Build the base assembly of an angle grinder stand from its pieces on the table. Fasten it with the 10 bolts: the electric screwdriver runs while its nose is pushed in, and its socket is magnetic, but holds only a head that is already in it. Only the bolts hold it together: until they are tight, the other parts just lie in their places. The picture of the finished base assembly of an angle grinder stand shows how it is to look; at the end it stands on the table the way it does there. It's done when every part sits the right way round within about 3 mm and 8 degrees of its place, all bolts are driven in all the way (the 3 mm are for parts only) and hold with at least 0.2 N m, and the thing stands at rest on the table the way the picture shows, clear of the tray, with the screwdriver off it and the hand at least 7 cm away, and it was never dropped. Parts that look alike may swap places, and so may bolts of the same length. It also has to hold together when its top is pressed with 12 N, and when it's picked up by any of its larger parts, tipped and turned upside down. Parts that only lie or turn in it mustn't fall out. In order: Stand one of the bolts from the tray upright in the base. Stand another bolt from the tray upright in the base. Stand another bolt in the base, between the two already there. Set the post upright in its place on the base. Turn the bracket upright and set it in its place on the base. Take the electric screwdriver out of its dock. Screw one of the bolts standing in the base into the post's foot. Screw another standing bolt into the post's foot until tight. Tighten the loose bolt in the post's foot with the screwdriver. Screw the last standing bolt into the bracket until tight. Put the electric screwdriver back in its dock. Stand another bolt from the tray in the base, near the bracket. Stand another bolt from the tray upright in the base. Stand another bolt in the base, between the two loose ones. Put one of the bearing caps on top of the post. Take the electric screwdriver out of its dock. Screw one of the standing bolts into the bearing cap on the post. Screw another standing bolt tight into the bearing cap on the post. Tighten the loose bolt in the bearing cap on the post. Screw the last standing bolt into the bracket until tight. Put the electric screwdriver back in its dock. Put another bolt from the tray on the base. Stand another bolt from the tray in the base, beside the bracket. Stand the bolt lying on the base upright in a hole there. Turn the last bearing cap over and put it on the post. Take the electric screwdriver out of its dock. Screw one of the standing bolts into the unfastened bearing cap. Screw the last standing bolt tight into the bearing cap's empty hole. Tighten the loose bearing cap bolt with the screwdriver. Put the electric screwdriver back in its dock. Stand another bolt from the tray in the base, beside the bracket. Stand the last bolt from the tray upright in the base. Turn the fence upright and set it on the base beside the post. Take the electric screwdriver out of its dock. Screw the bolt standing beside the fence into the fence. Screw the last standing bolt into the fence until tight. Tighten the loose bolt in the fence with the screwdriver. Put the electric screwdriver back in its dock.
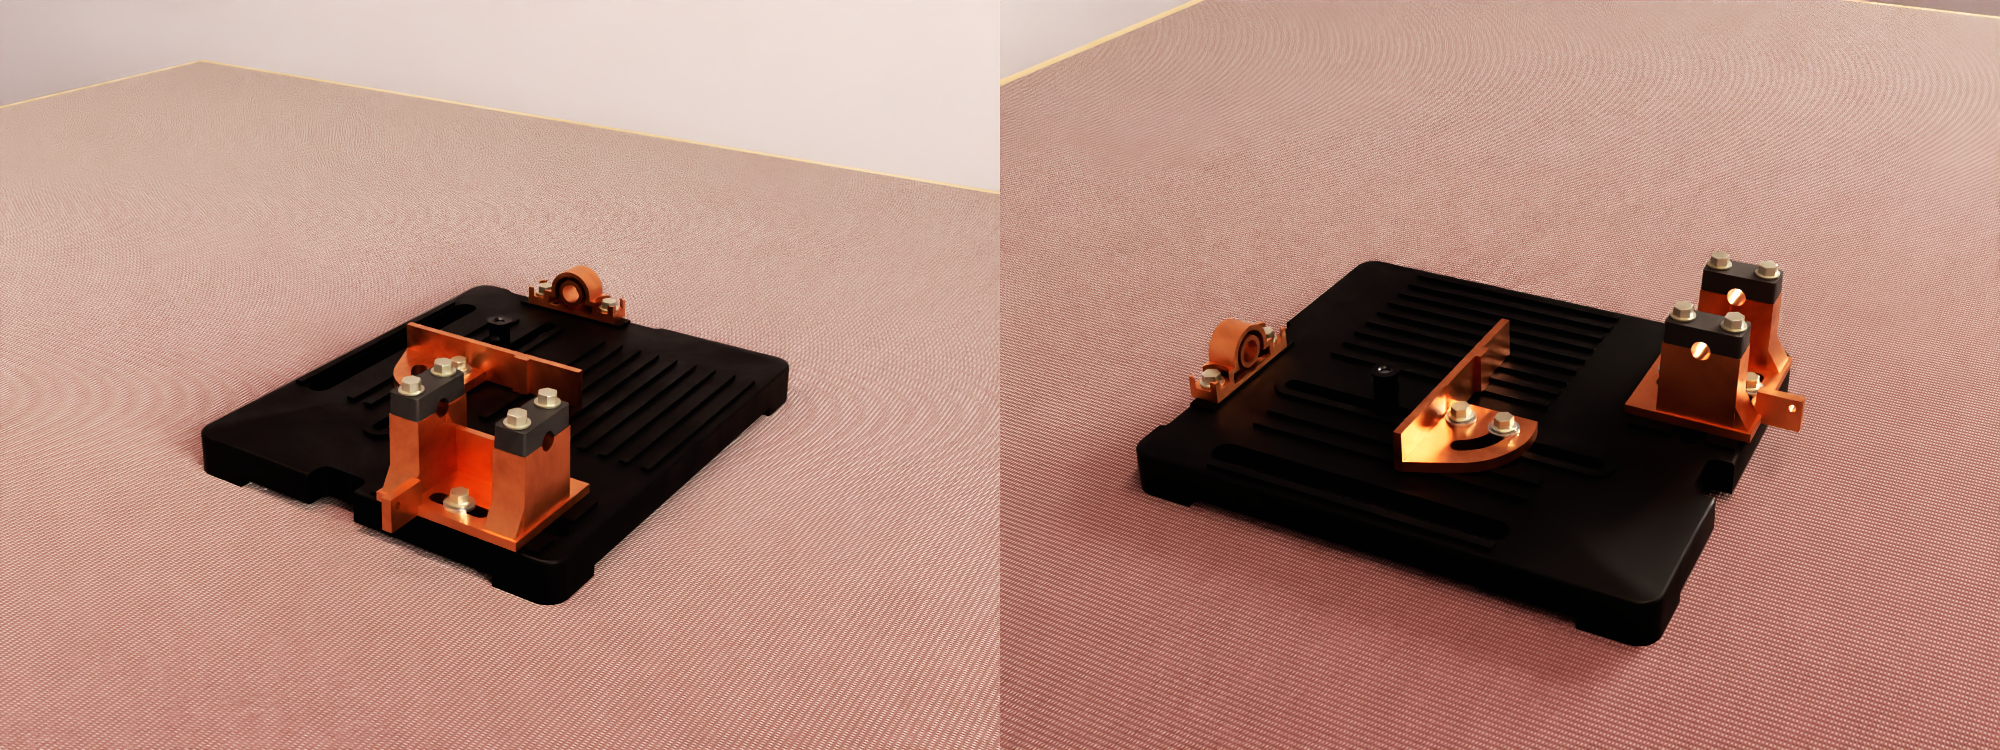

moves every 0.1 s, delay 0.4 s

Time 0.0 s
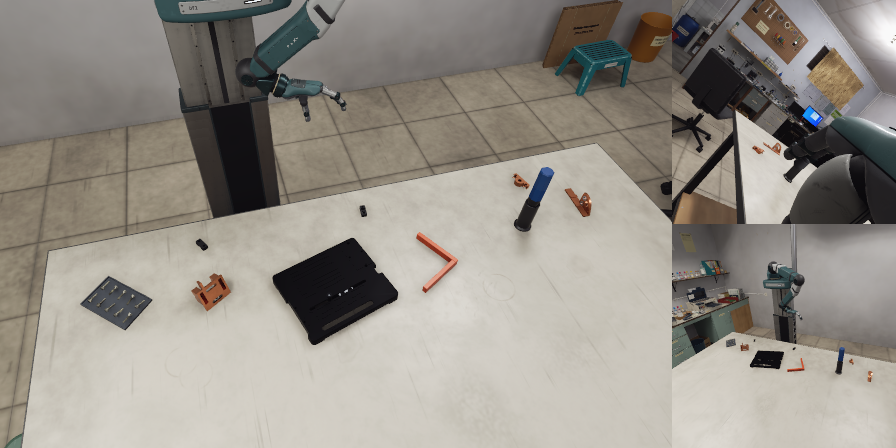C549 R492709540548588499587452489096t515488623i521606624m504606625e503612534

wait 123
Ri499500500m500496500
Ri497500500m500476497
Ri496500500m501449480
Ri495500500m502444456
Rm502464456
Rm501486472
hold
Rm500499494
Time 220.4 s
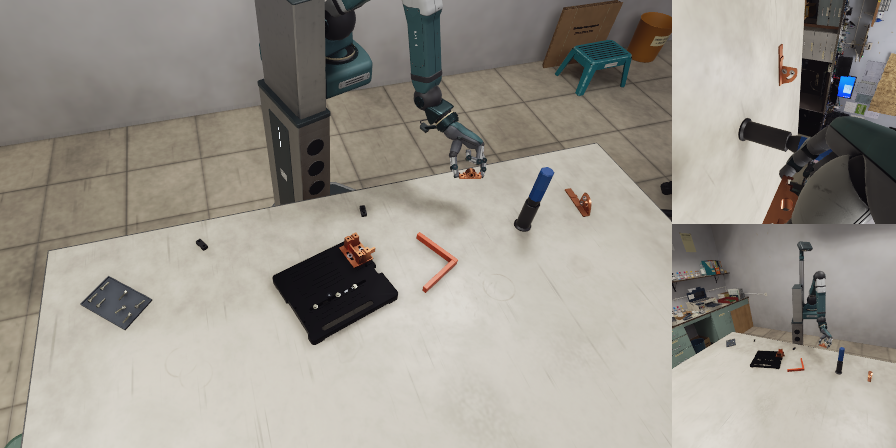C549 R594725493500559419600502501035t516513624i515581626m506545563e545607556

R503500504
R501499501500500500500
R498499498
R498500497
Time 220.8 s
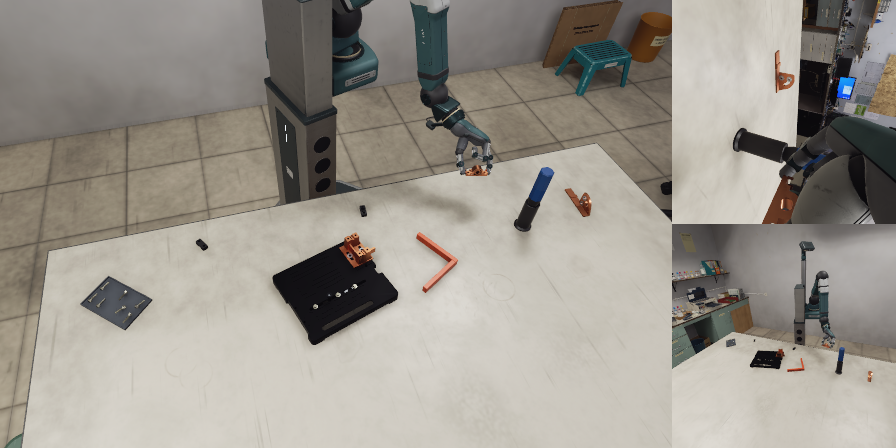C549 R597725495501559420600501502035t516513624i515581626m506545563e547607557

hold
hold
hold
hold
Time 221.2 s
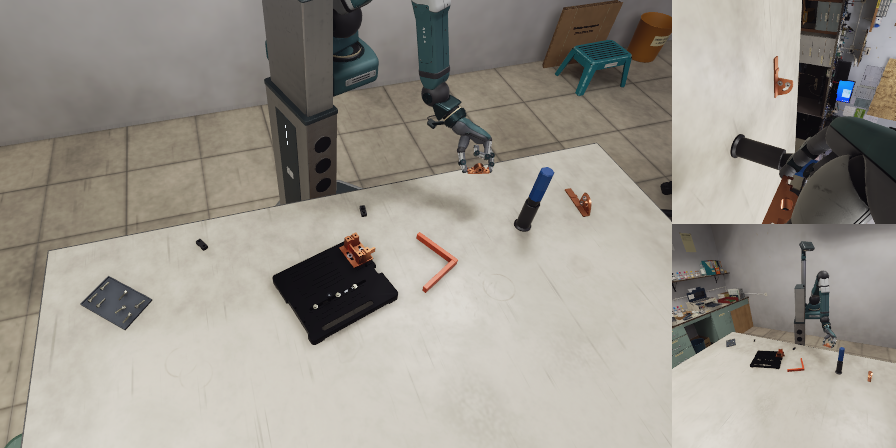C549 R597725496501559419600502503035t516513624i515581626m506545563e547607557

hold
hold
hold
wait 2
R500503500500500500500
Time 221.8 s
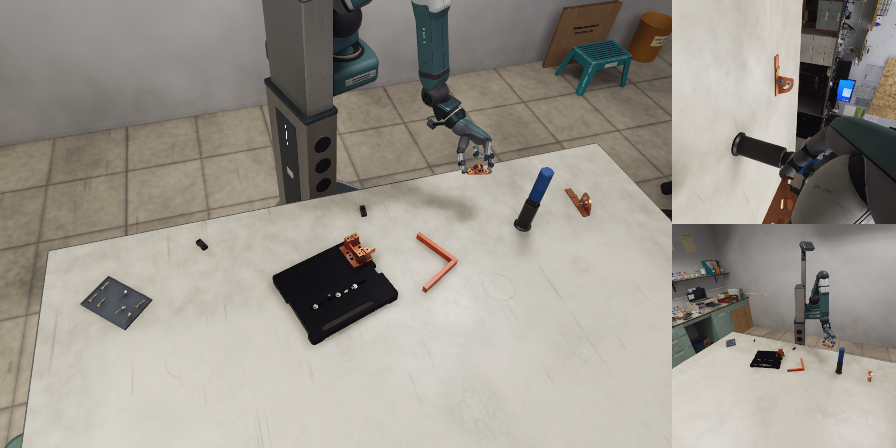C549 R597725496501559419600502503035t516513624i515581626m506545563e547607557

R500508500
R500516499
R500526499t500517498
R500536499
R499544499
R499544500
R499540500t501518498
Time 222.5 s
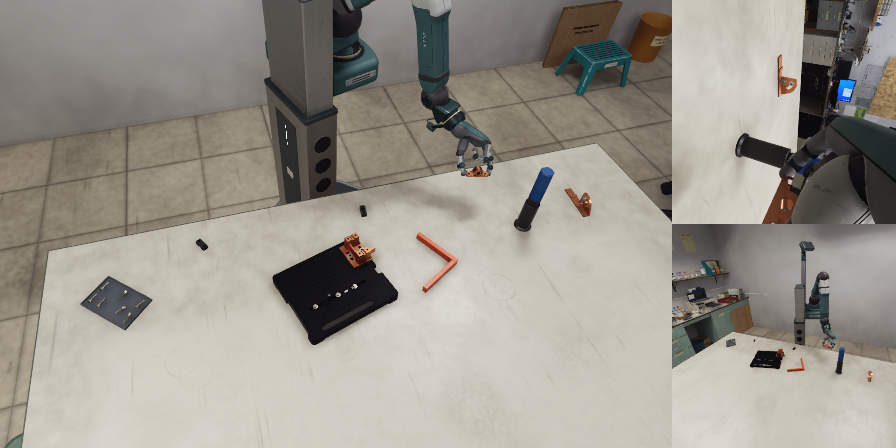C549 R597730496501559419600502502035t516513624i515581626m506545563e550612554

R500531501
R500522501
R500513501
R500507500
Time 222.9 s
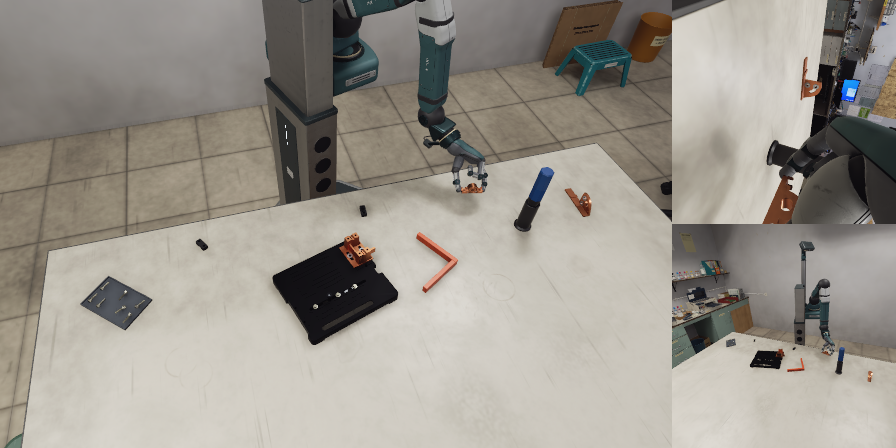C549 R597749495501559419600502502035t515513624i515581626m506545563e557627546

hold
hold
hold
hold
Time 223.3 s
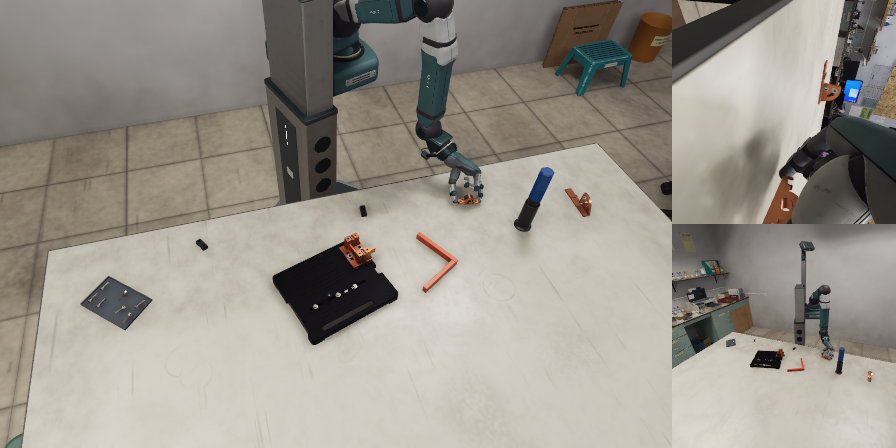C549 R597755495501559419600502502035t515513624i515581626m506545563e559633543

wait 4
Rt501511499i501489499
Rt500502500i500498500
Rt500498500i500502500
Rt500496500i500504500
Rt500492500i500508500m500500502
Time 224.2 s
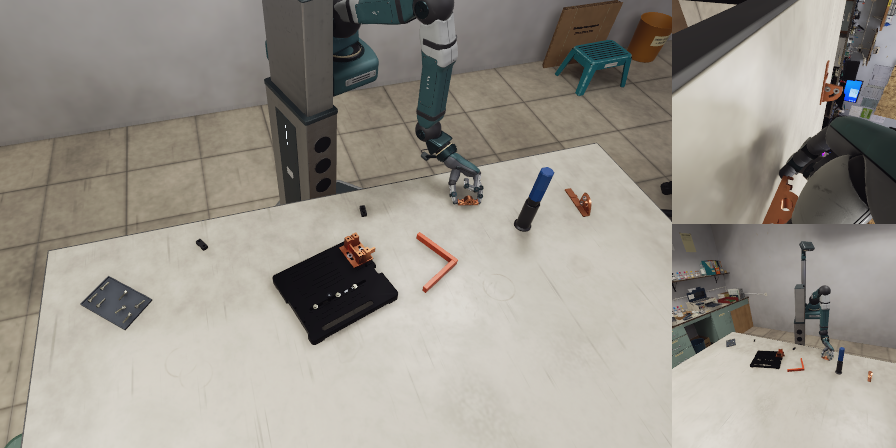C549 R597756495501559419600502502035t515513624i515581626m506545563e559633543

Rt500492500i500508500m500499506
Rt500495500i500504500m500498507
Rm500499507
Rm500500506
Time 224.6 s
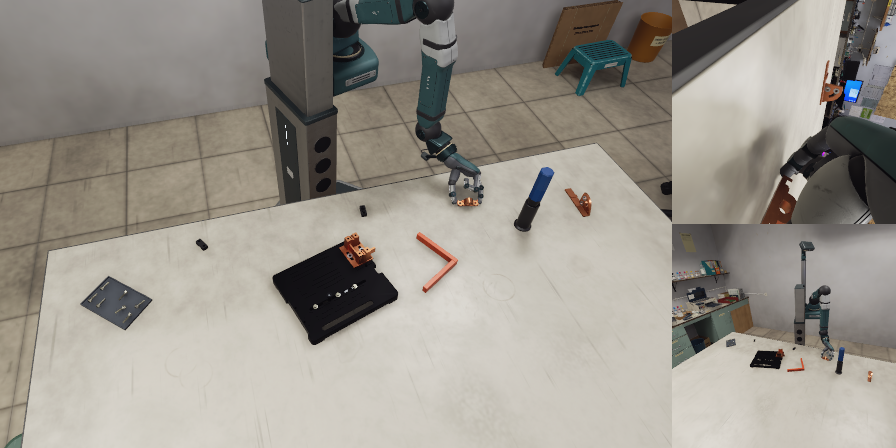C549 R597756495501559419600502502042t515509625i515586626m506545563e559633543

hold
hold
Rm500500501
hold
